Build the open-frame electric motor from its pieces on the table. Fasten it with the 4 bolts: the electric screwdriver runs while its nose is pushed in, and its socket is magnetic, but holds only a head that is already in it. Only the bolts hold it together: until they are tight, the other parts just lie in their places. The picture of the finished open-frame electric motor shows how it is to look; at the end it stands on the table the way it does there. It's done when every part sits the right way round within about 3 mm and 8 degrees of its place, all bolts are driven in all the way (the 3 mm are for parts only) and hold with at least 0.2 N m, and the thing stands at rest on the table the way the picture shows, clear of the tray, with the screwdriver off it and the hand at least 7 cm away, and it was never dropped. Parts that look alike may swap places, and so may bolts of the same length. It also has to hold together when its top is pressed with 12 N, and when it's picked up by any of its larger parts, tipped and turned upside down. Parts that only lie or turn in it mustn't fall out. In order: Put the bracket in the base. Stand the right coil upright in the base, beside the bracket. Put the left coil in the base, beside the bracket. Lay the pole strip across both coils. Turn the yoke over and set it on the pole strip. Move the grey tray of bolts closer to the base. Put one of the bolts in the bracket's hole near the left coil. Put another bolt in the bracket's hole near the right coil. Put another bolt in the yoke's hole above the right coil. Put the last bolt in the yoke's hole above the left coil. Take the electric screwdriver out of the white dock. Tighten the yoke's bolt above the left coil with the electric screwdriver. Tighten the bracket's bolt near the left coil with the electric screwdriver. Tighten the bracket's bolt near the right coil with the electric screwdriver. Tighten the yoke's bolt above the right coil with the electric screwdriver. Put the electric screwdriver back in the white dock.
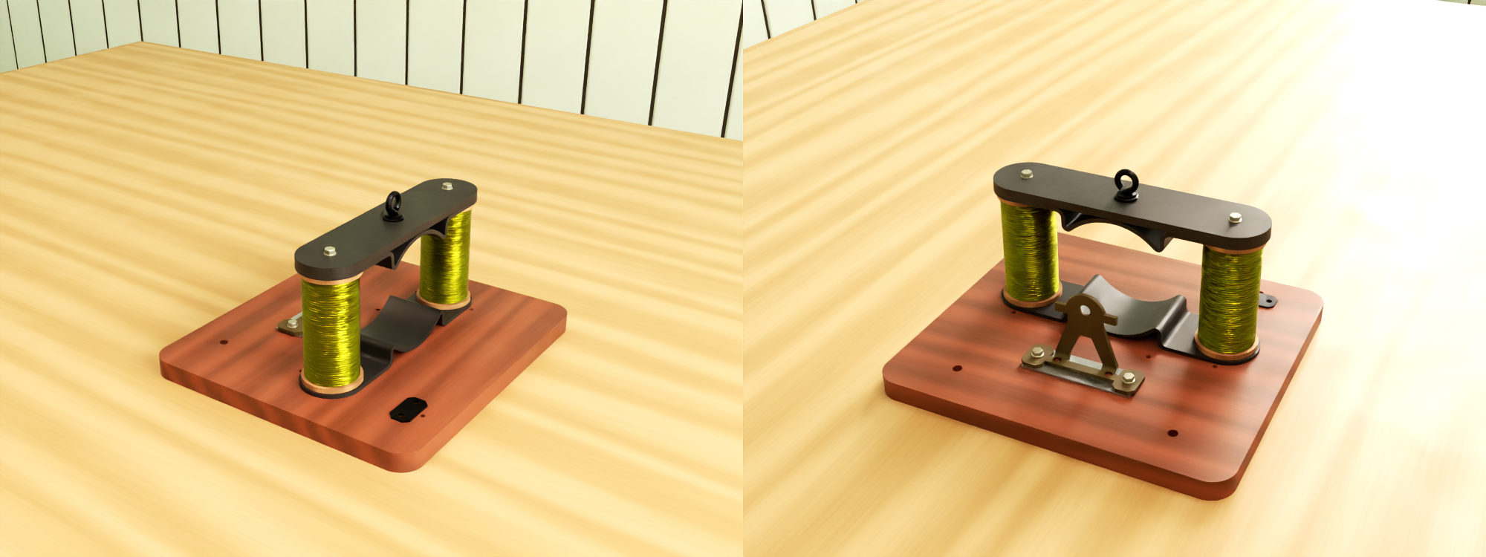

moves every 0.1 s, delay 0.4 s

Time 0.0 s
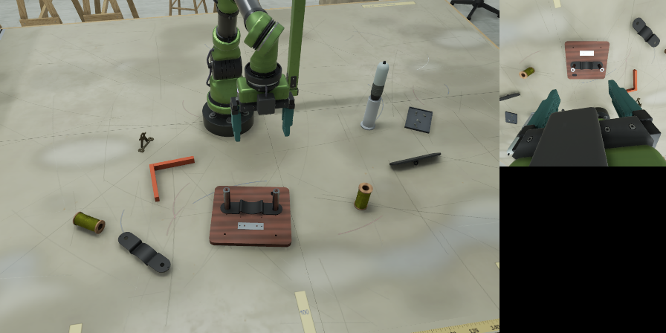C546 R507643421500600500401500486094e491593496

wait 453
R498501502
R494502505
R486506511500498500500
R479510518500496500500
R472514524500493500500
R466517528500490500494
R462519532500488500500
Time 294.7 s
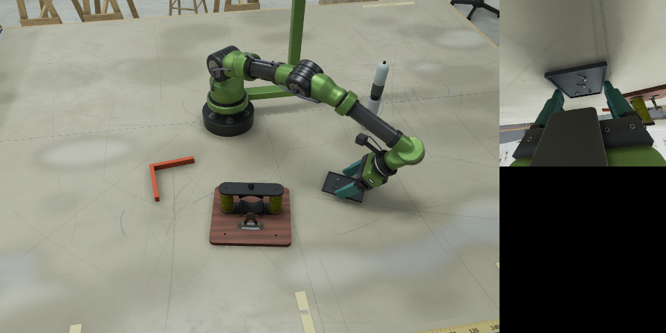C546 R567716450444579525460500408078e536642471

hold
hold
hold
hold
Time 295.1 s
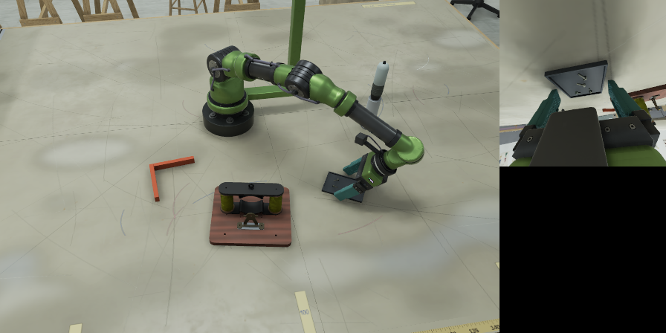C546 R566716450444579524460500408093e535642470

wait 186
R500498500
R500494500
R500490500500499501500
R499487500500495502500
R498487501500489505460
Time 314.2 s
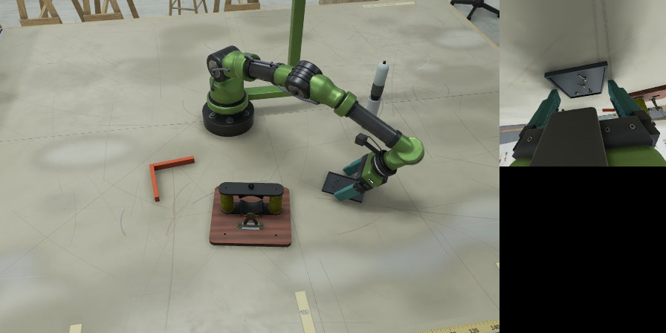C546 R567716450444579524460500408093e535642470

R495489505500482509460
R494492508501478513460
R493496509502477515500
R494501509502479514460
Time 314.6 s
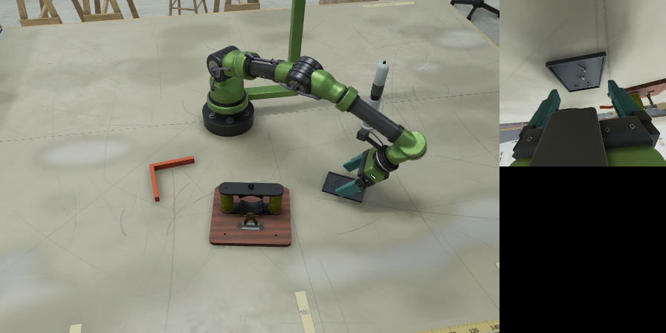C546 R566712450441578521465499406093e536640471

R495504507502484511460
R497506504502490508460
R499507501501495504500
R500506500
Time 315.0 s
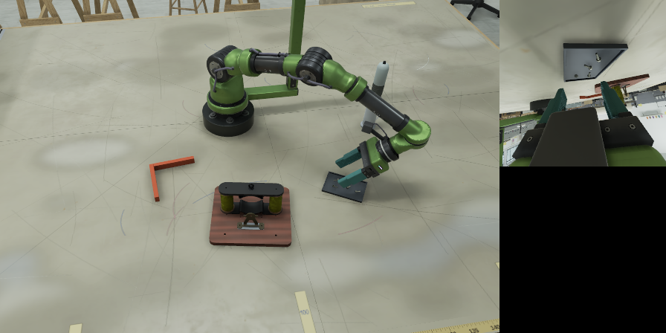C546 R564709453424565501497498400060e542639479

hold
hold
hold
hold
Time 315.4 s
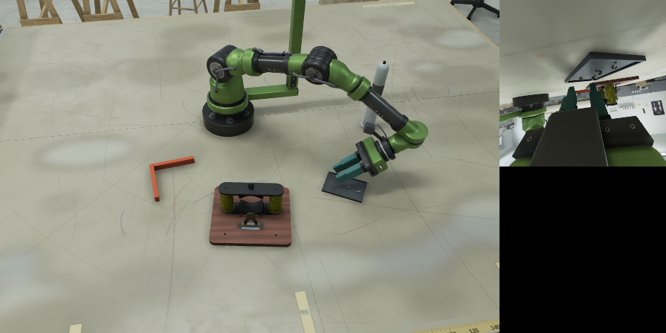C546 R563712455418557492510500401013e546641484

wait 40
R500501500
R500502500500501500500
R500504500500502499500
R499506500
R499506500
R500505500
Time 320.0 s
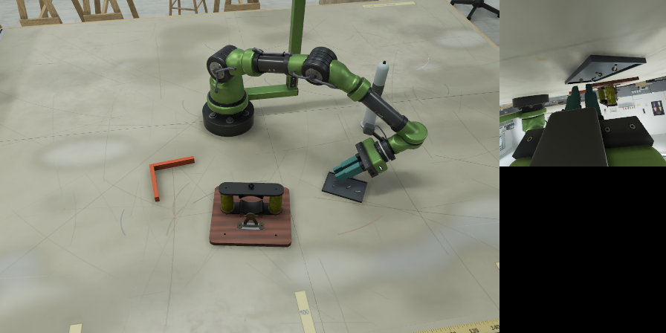C546 R563712455418557492510500401013e546641483

hold
R500501500
R500501500500500500487
hold
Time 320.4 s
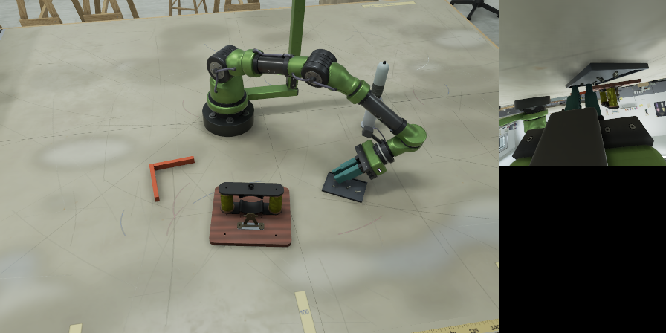C546 R562715455419558493508500400013e546643483

hold
hold
hold
hold
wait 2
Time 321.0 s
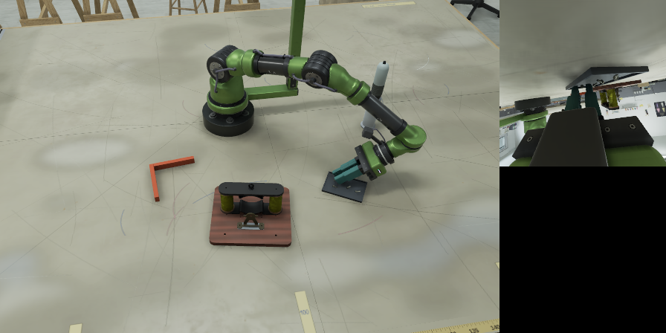C546 R563715455419558493508500400012e546643483

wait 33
R499496500
R499490500
R497480497501500499500
R493471495503499497500e485474495
R484467491505497493500
R474467486508495489500
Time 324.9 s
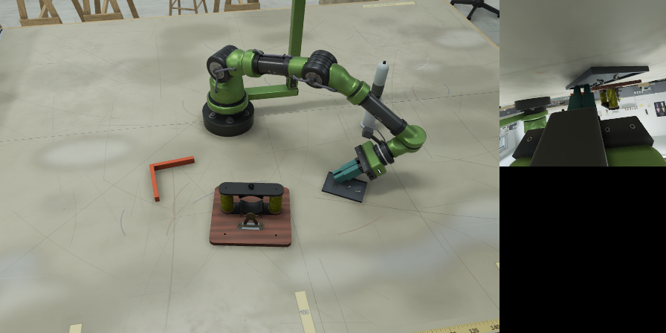C546 R562714455419558493508500400006e546642483

R467470481509495486500
R464474478509494485500
R461478477509493486500
R460481477509493486500
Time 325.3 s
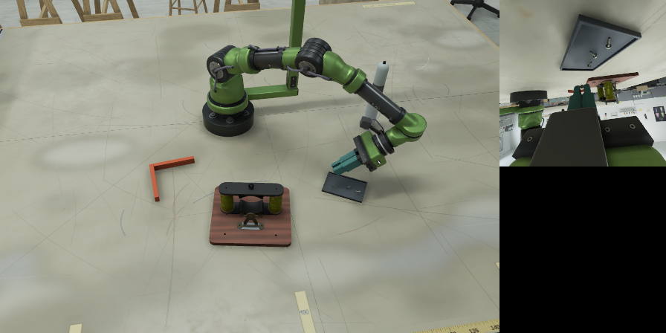C546 R559704453422563494511503401006e539631481

R459484476508493485500e447474502
R459485475507492485500
R458487474507491485500
R457489473506491485500
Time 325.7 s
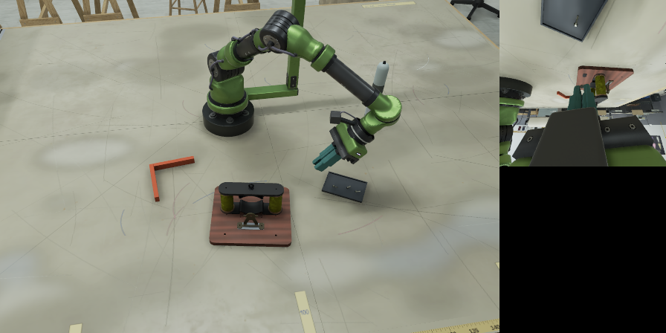C546 R543692444438579496522513403006e516612477

R457493472505492485500
R457496471505491485500
R457502471505491485500
R458510473504491485500
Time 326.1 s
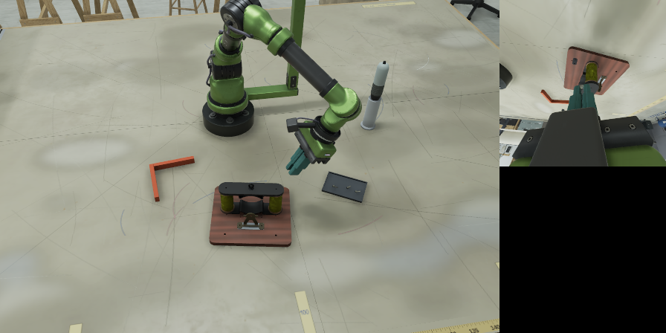C546 R523685432461592500539517410006e491601481

R463522477503491485500e464513488
R469533482502491485500
R480539488501492487500
R491539494501494490500
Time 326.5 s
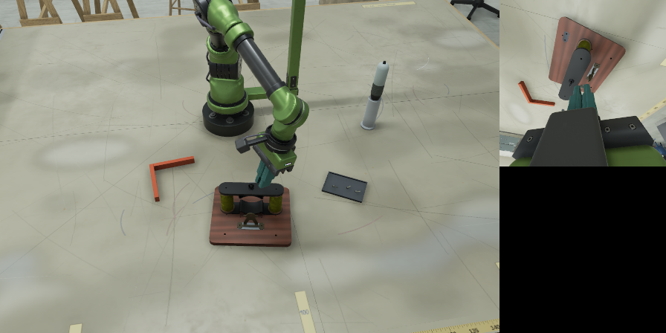C546 R506684421480598503552513416006e480600481

R498535499500496495500
R501529501500498498500
R501520501
R501513501
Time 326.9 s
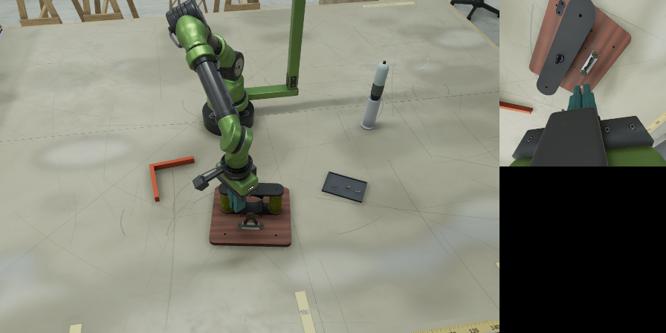C546 R493697413501600505565503424006e465608476

R500507501
hold
hold
hold
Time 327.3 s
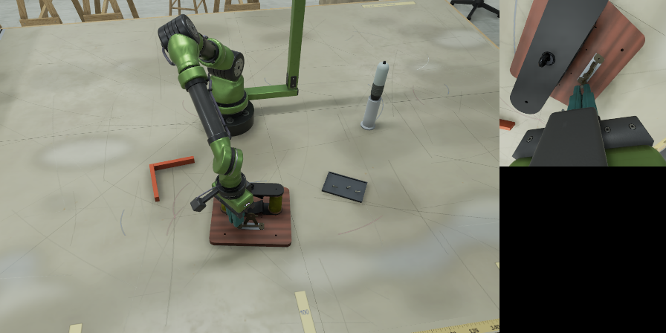C546 R493710413506600506568500426006e462614471

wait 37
R500501501
R500503501
R500504500
R500504500
hold
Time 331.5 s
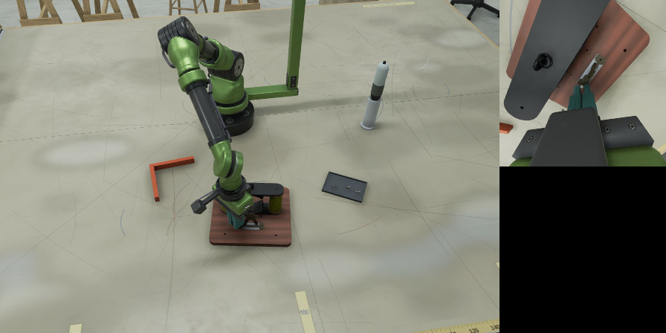C546 R493711413506600505568500426006e462614471

R501501500
R501501500501500499500
R500501500503500496500
R500502501505500494500
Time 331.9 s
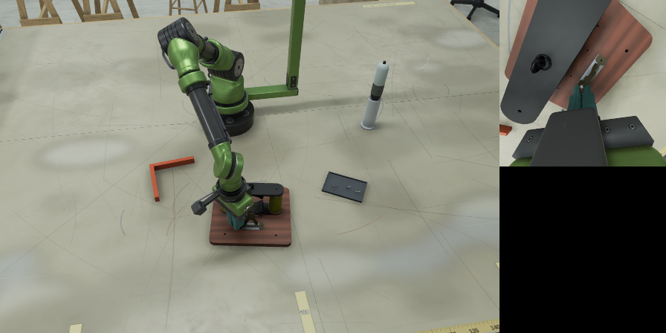C546 R493712413506600506568500426006e462614470

R499502501507500492500
R499502500509500491500
R499503500510500491500
R500503500507500494500
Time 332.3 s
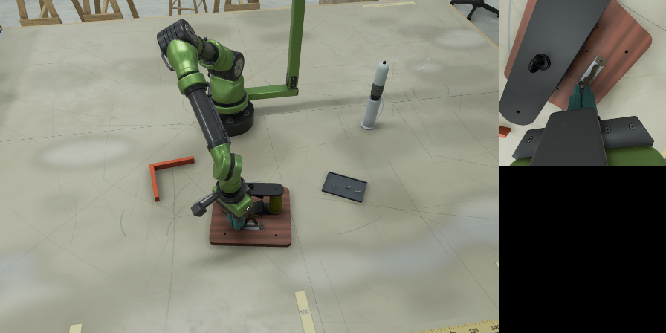C546 R493713413508599508568500426006e461616470

hold
hold
R499500500500500500500
hold
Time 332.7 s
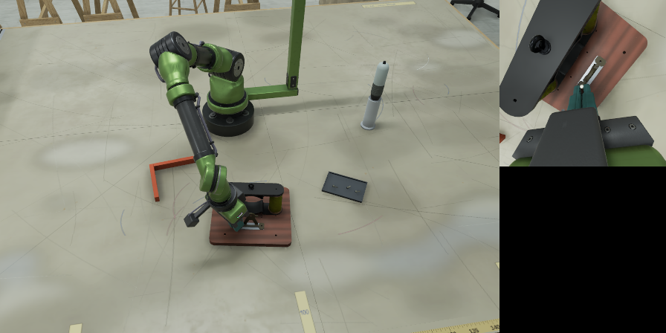C546 R493714413523595520567500426006e456623466

hold
R500500500500500500515
R500500500500500500507
hold
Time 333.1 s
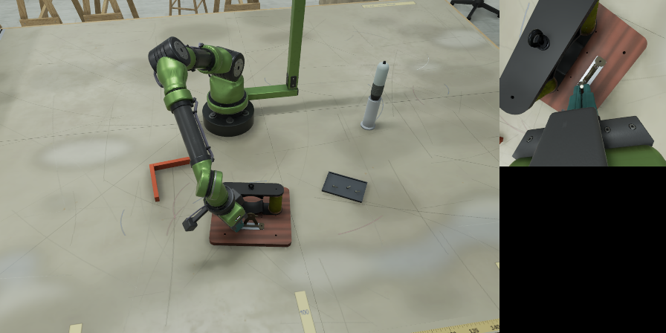C546 R493714413524595521567500426006e456624466

hold
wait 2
R500500500
hold
hold
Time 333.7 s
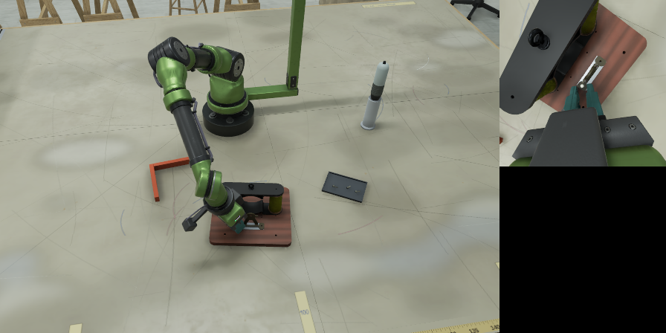C546 R493714413524595521567500426015e456624466

hold
hold
hold
hold
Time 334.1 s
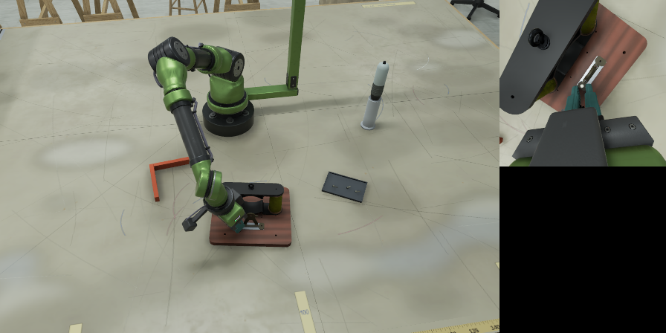C546 R493714413524595521567500426013e456624466

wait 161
R498496499
R497491496
R495482494501502500500
R493473493503505501500
R496468494506513501500
R502466496509522502500
R509468500512526503500
R516472504513527503500
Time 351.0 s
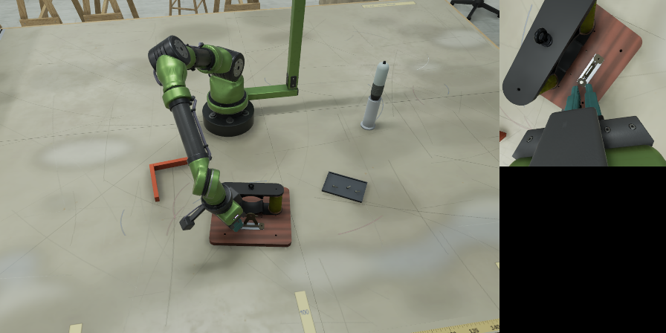C546 R491708411524595522566501425013e457622467

R523478508513527503500
R527484511514526503500
R530489514514526504500
R531492514515526505500e509495502
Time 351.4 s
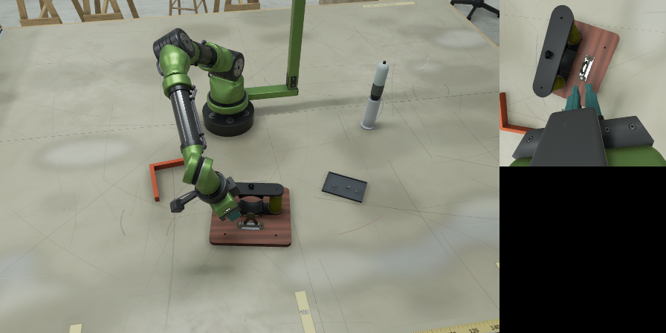C546 R492696410528592526543512410013e460619467

R532494514515525505500
R532497515516525505500
R531499515516525505500
R531500514517524506500
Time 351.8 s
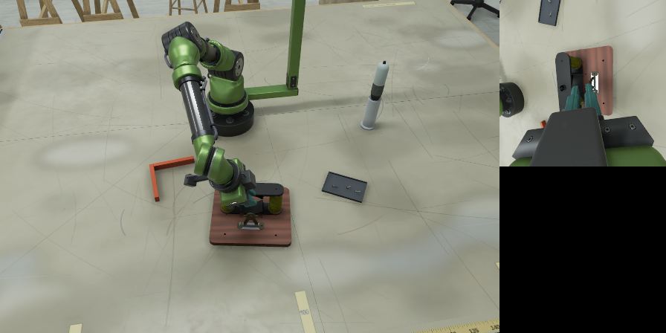C546 R503688414536588532504532405013e465615469

R530501514517524506500
R530502516518523507500
R529504516518523507500
R529505516518523507500
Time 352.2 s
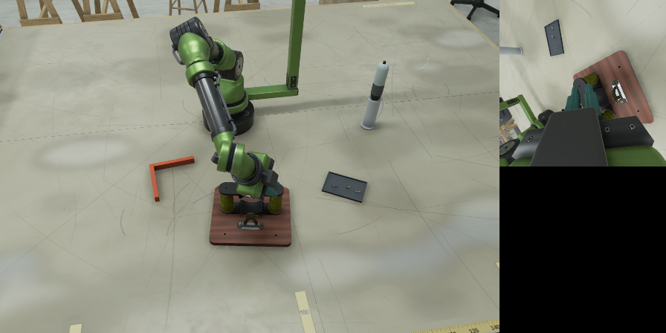C546 R519686421543582538463554424013e471613469

R529505515519522508500
R529506515519521508500
R529507515520521509500
R529507515520521509500
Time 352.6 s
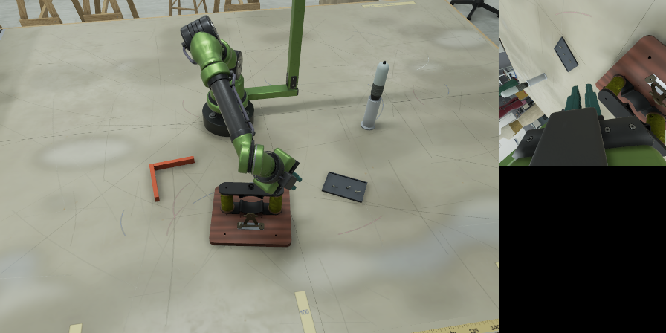C546 R532688428549576543436565459013e477612469

R529508515520520509500
R529509515521519509500
R529511515521519510500
R529513515521518510500
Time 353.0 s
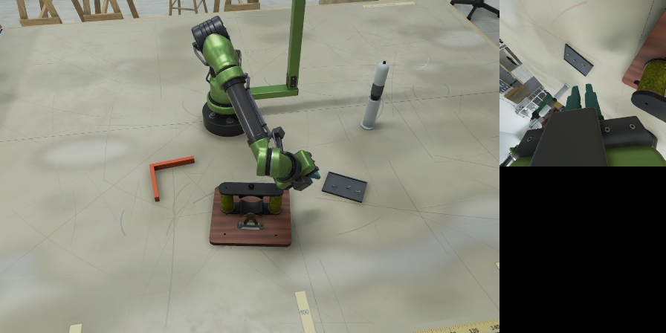C546 R543690434554570547423563496013e482612468

R527514514522518510500
R526516513522517511500
R524519512521516511500
R521522511520514510500
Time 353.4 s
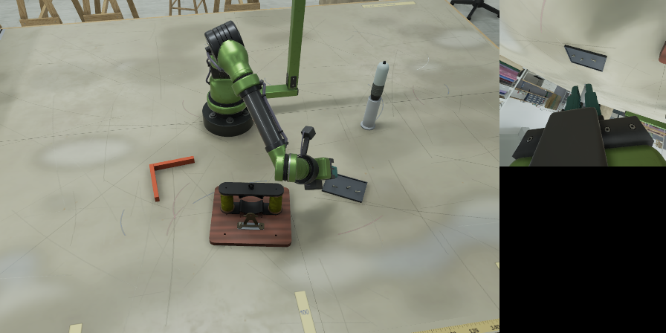C546 R557695441560561552420543541013e491615465

R515523509515510507500
R509523505509506504500
R504518502504503502500
R501512501
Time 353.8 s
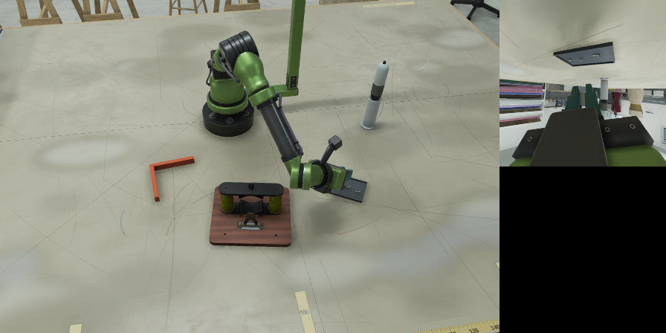C546 R568702446564553555430513570013e498622462

R500506500
hold
hold
hold
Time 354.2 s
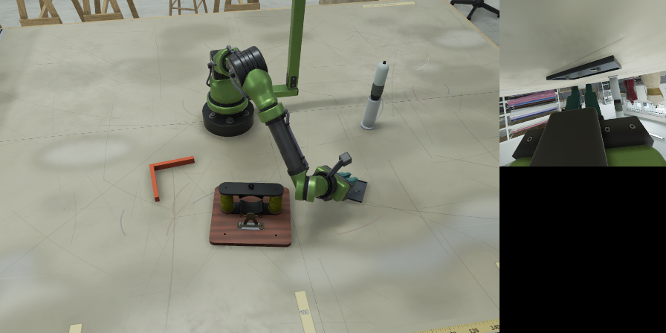C546 R572710448566550557435500576013e501626459

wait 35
R500502500
R500505500
R500506500
R500505500
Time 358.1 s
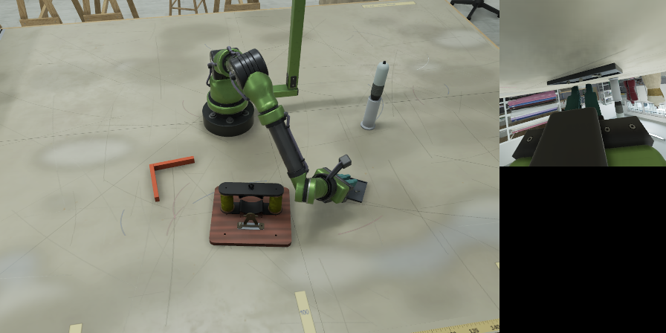C546 R572712448566550556435500576013e501627459

R499504500500501500500
R499503500
R499502500
R500501500
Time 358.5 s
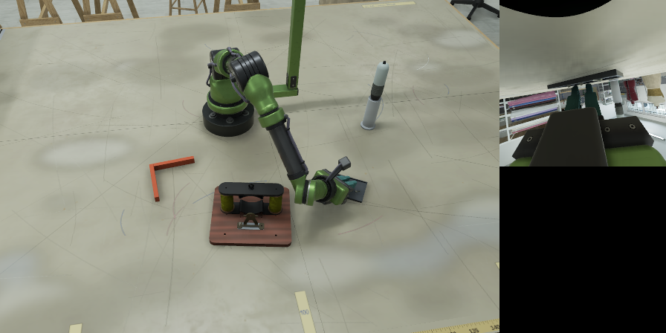C546 R572714448566550556435500576013e501629458

R500500500500500500487
hold
hold
hold
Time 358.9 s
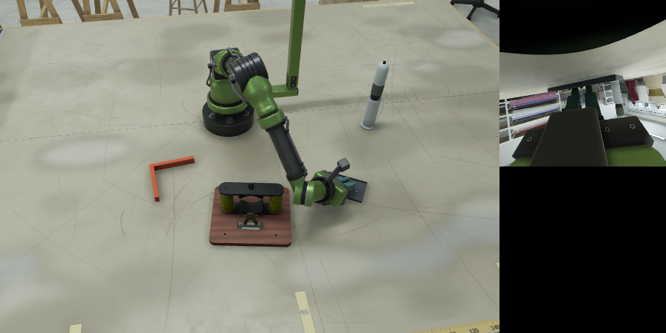C546 R572715448566550556436500577013e501629458

hold
hold
hold
hold
hold
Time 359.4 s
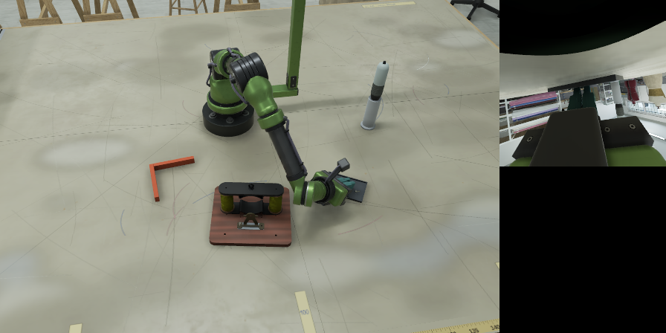C546 R572715448566550556436500577006e501629458

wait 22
R500497500
R500493500
R499489497500500501500
R498487492501501503500
R494488484502504508500
R490489476502508514500
R486492471503511520500
R482493469503514523500
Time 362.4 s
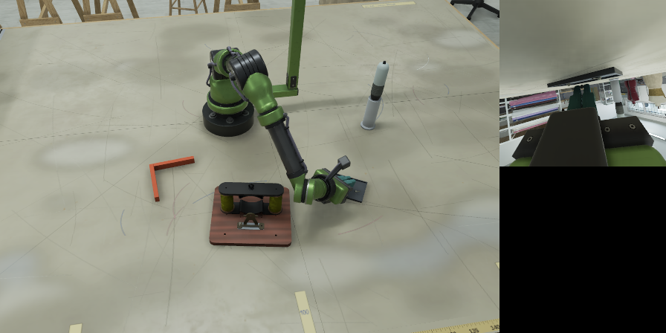C546 R572712448566550556436500577006e501627459

R478494468503516524500
R475493469502517523500
R473494471501518523500
R471494473500520522500
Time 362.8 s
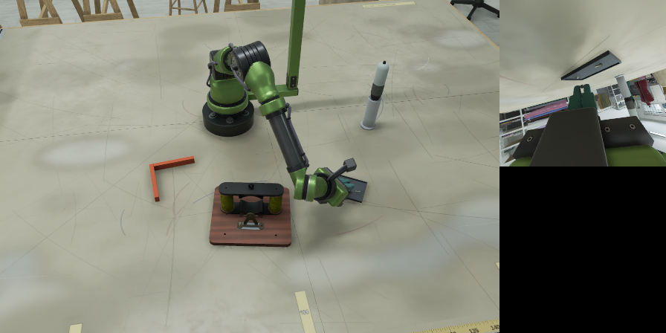C546 R566707437559563550449482584006e504622463

R468495475499521521500
R464497477498521521500
R463498480497521520500
R462498482497522519500
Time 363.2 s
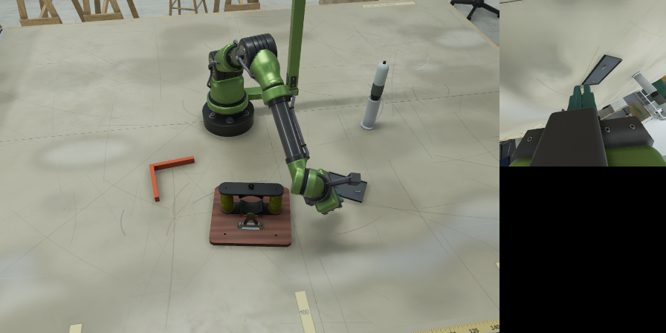C546 R555704424546580538482467593006e507619466

R460499486495523518500
R459499489494524517500
R459499493493524515500
R461501497493523514500
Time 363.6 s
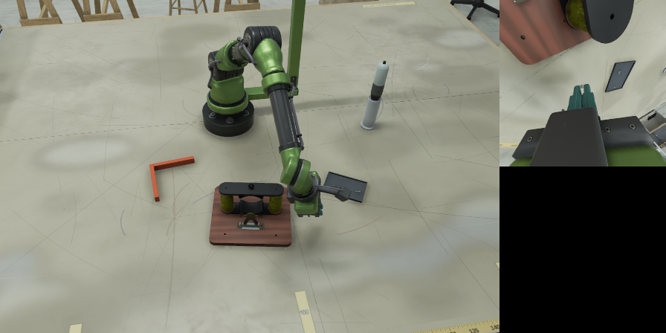C546 R539703415529593523522470593006e510615470

R466503500493519512500
R471505503494514509500
R480510504497509505500
R489516503499504502500
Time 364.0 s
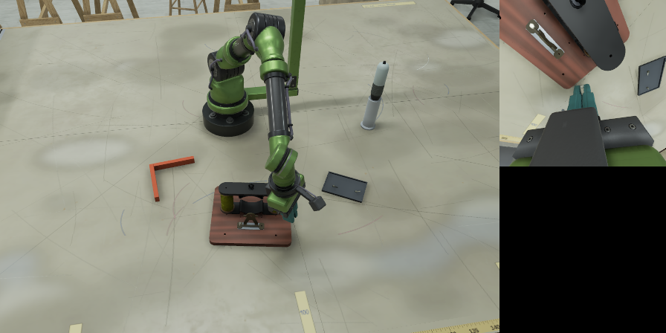C546 R524702411514599509555485582006e511611475

R495517503
R498513502
R500507501
R500503500
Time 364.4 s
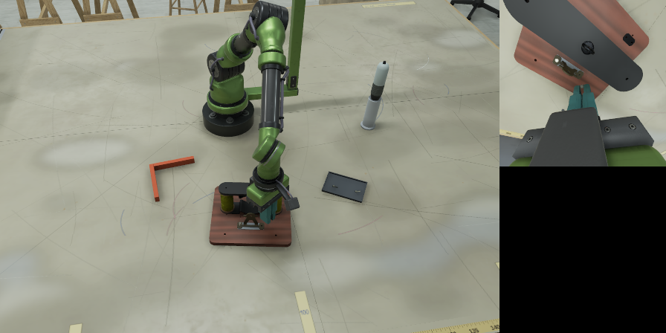C546 R511706412501600499574500568006e513609479

hold
hold
hold
hold
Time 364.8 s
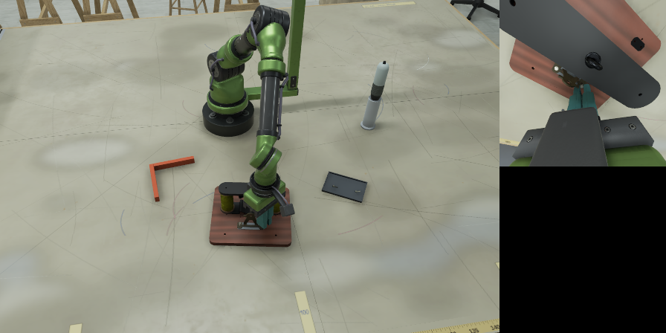C546 R510711412501600499574500567006e513610478

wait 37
R500501500
R500503499
R500504499
R500504499
R500503500
hold
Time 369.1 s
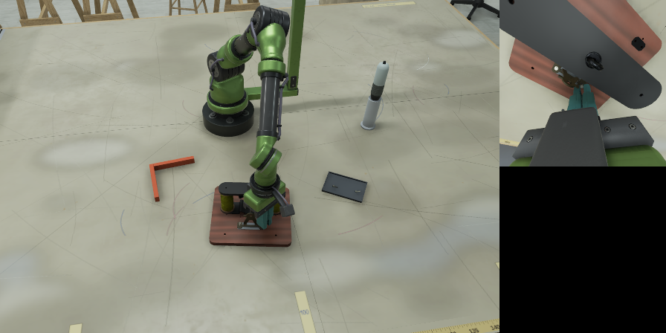C546 R510711412501600499574500568006e514611477

R500501501501500501500
R500501501503500503500
R500502500505500505500
R500502499507500507500
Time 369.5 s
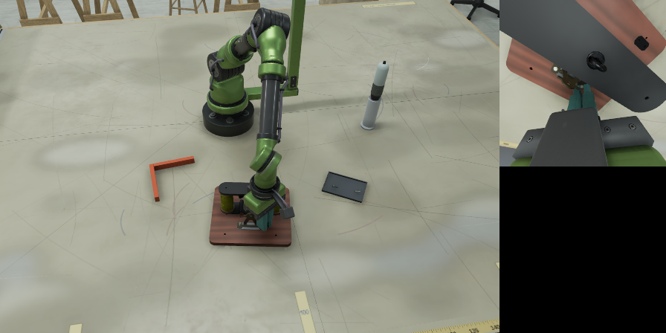C546 R510712412501600499574500568006e514611477

R500502499509500509500
R501502499510500509500
R501502499507500507500
hold
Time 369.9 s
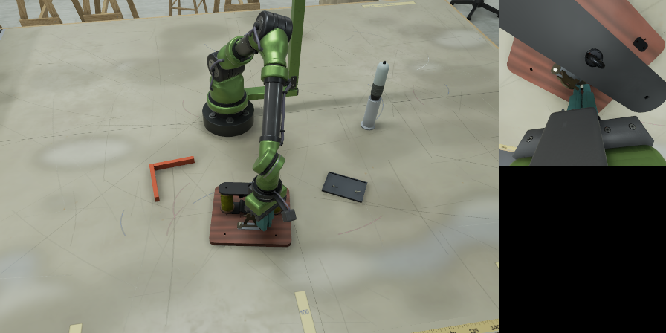C546 R510713412496600505574500568006e517615474

hold
hold
hold
hold
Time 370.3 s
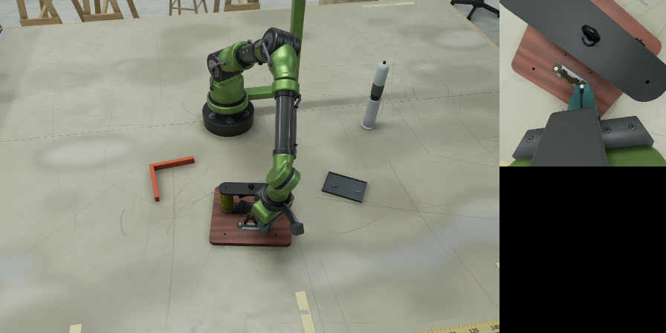C546 R510714412484597517574500568006e520621471

R501500499500500500514
R501500499500500500507
hold
hold
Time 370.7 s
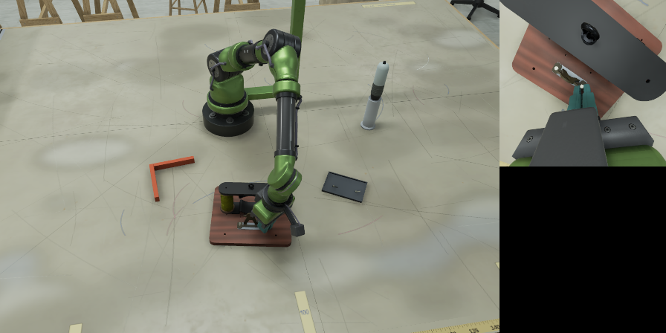C546 R510714412484597516574500568006e520621471

hold
R500500500
hold
hold
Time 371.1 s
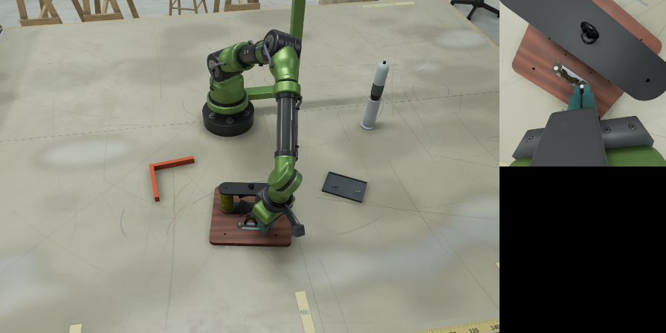C546 R510714412484597517574500567006e520621471

hold
hold
hold
hold
